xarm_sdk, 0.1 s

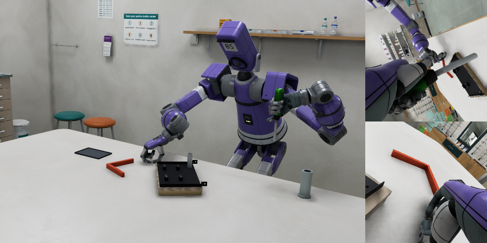R 637 -147 757, 7 -7 -99, 74 -66 10, 4, tips 17 33 106, 18 61 108, 7 43 74, -10 40 66. L 499 333 1049, 91 -23 -34, 27 96 10, 0, tips 66 -95 79, 21 -31 72, 5 -28 61, -10 -25 54. Base. Camera 1763 924 1324, -76 -61 -23, -63 77 4
right.set_servo_cartesian([636.8, -146.6, 756.7, 174.1, 0.2, 48.2])
right.set_gripper_position(34)
right.move_thumb(17.3, 33.4, 106.3)
right.move_index(18.2, 61.2, 108.0)
right.move_middle(6.7, 43.4, 73.6)
right.move_ring(-10.0, 40.3, 66.2)
left.set_servo_cartesian([499.0, 332.6, 1048.9, 163.7, 69.5, 148.7])
left.set_gripper_position(0)
left.move_thumb(65.8, -95.0, 79.0)
left.move_index(21.1, -30.8, 72.2)
left.move_middle(5.0, -28.0, 60.5)
left.move_ring(-10.5, -25.2, 53.7)
base.move(0.0, 0.0, 0.0)

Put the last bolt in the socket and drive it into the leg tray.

right.set_servo_cartesian([636.9, -147.2, 754.0, 174.1, 0.2, 48.2])
right.set_gripper_position(18)
right.move_thumb(17.4, 34.5, 106.5)
right.move_index(18.2, 59.1, 107.5)
right.move_middle(6.7, 43.5, 73.7)
right.move_ring(-9.9, 40.1, 66.4)
left.set_servo_cartesian([498.8, 332.6, 1049.7, 163.9, 69.3, 148.9])
left.move_thumb(64.7, -95.5, 79.8)
left.move_index(21.7, -31.1, 66.1)
left.move_middle(5.1, -31.6, 58.7)
left.move_ring(-11.4, -28.9, 50.5)
base.move(0.0, -0.2, 0.0)
